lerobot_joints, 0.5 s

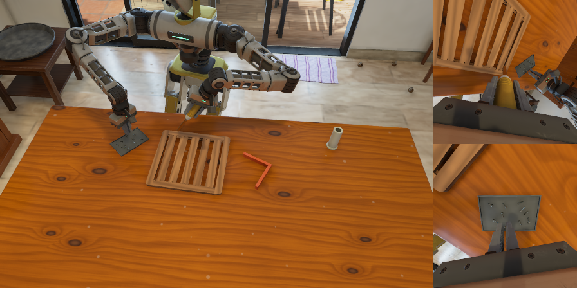R joints 98 33 -117 100 -87 66 -9, 439 -139 57, 0 0 -100, 96 -28 0, 7. L joints 73 63 -63 124 -82 75 -101, 387 149 210, 14 -48 -86, 31 -81 50, 31. Torso joints 361. Base. Camera 1267 555 1171, -61 -21 -77, -32 95 0
{"right_j1.pos": 97.8, "right_j2.pos": 33.1, "right_j3.pos": -117.2, "right_j4.pos": 99.9, "right_j5.pos": -86.9, "right_j6.pos": 66.4, "right_j7.pos": -9.2, "right_grip.pos": 6, "left_j1.pos": 73.0, "left_j2.pos": 63.0, "left_j3.pos": -62.5, "left_j4.pos": 123.7, "left_j5.pos": -81.6, "left_j6.pos": 75.4, "left_j7.pos": -101.0, "left_grip.pos": 29, "t1.pos": 360.6, "forward.pos": 0.0, "left.pos": 0.0, "turn_left.pos": 0.0}

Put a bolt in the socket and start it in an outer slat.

{"right_j1.pos": 95.7, "right_j2.pos": 31.7, "right_j3.pos": -117.7, "right_j4.pos": 98.8, "right_j5.pos": -88.7, "right_j6.pos": 64.7, "right_j7.pos": -13.6, "right_grip.pos": 8, "left_j1.pos": 73.0, "left_j2.pos": 63.1, "left_j3.pos": -62.4, "left_j4.pos": 123.7, "left_j5.pos": -81.5, "left_j6.pos": 75.4, "left_j7.pos": -101.1, "left_grip.pos": 19, "t1.pos": 360.7, "forward.pos": 0.0, "left.pos": 0.0, "turn_left.pos": 0.0}
